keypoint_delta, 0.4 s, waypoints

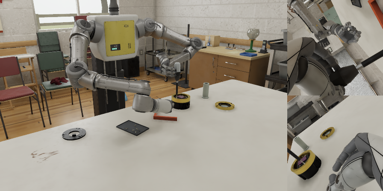R 99 478 1150, 3 42 91, 99 10 -8, 0, tips 18 39 123, 19 63 124, 7 47 80, -11 44 71. L 187 354 1336, 70 10 -71, 71 -3 70, 27, tips 15 -29 134, 25 -73 135, 7 -73 135, -11 -72 131. Base. Camera 583, -1 35 94, 100 2 0

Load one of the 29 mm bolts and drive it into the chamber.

Rt500500500i500500500m500500500r500500500 L500497500490500490511499511t495471490i498517495m500508497r500504499 B500500500
